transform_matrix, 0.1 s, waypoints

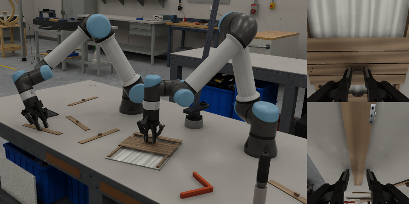R 614 -525 26, -11 48 -87, -98 -22 0, 41. L 383 19 46, 1 -1 -100, 33 -95 1, 28. Camera 1555 1042 698, -72 -62 -29, -66 75 3
right matrix: 0.191 -0.976 -0.109 0.614 -0.849 -0.220 0.481 -0.525 -0.493 0.001 -0.870 0.026; gripper: 0.041
left matrix: 0.946 0.325 0.011 0.383 0.325 -0.946 -0.006 0.019 0.008 0.010 -1.000 0.046; gripper: 0.028

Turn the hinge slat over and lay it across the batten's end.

right matrix: 0.198 -0.974 -0.112 0.613 -0.848 -0.228 0.478 -0.525 -0.491 0.000 -0.871 0.025; gripper: 0.002
left matrix: 0.948 0.318 0.010 0.383 0.318 -0.948 -0.013 0.019 0.006 0.015 -1.000 0.047
